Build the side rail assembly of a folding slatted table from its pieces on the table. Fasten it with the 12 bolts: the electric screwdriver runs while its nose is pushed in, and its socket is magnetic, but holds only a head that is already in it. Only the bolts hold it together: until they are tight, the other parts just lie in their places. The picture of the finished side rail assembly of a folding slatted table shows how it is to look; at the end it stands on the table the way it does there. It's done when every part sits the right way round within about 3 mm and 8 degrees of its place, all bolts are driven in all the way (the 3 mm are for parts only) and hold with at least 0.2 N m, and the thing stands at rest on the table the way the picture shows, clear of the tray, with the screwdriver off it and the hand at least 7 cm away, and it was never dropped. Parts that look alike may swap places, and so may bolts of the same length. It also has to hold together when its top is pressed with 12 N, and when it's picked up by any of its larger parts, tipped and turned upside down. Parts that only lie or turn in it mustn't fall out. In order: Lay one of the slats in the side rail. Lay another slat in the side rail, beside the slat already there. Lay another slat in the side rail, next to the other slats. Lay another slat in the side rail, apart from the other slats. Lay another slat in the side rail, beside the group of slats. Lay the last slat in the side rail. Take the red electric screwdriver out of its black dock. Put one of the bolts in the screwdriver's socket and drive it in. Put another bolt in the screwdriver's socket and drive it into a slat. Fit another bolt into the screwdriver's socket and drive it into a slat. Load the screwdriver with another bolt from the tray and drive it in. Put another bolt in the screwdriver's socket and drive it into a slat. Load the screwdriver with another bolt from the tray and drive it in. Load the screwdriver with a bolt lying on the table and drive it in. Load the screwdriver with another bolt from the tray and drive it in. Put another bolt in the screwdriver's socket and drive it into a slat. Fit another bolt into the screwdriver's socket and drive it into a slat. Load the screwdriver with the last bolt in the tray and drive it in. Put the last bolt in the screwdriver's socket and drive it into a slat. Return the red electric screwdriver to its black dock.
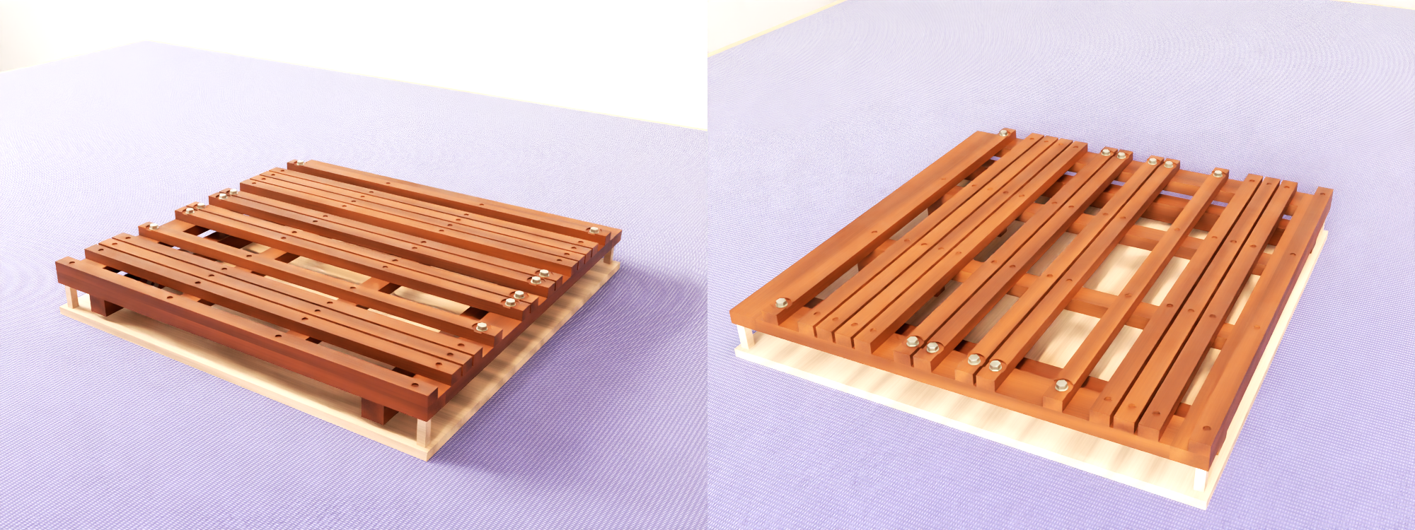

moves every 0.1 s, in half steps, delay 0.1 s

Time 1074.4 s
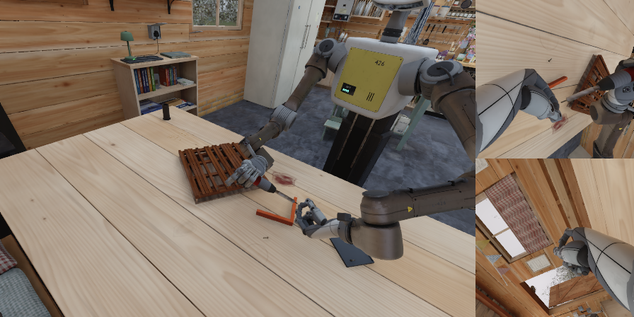C535 R516585365509422438436543436000t525583620i525583598m506541572r488535566e565604491 L561624369476505597543411515000t519453622i520443623m507453574r489455566e665567351

R477484507
R460478520502498504500e473480502 L495496509
R451474536504496512500 L484496519497500501500
R451476555508494519500e453488540 L470496535492504502500
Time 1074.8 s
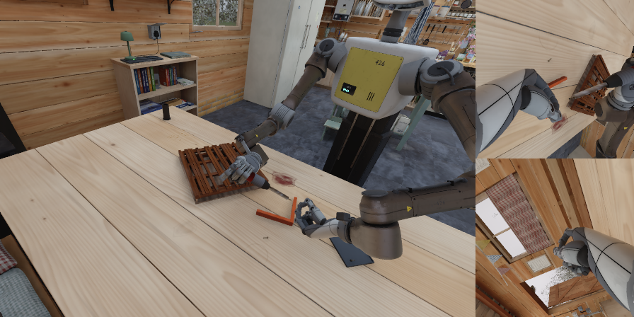C535 R510582368512423438436542436000t525583620i525583598m506541572r488535566e562603492 L561624370476505597544411515000t519453622i520443623m507453574r489455566e664567352

R459482569510492527500 L454496549484508507500
R468488577512492531500e451498566 L446494556477510512500
R479492578511490532500 L442492558470512515500
R484494577511490532500e464498565 L442492558467514515500e448484509
